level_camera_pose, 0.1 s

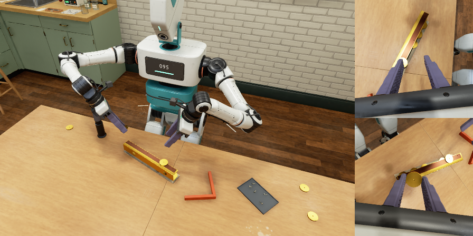R -236 722 797, 50 86 1, 39 -21 -90, 38. L -24 715 722, -47 87 14, 6 -13 99, 50. Base. Camera 895, 1 64 77, 100 -2 0
R441681449550586501539479410038 L494679430453587514506487599050 B500500500

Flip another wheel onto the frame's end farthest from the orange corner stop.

R444685450532595500532490406028 L503681428464592511512492599050
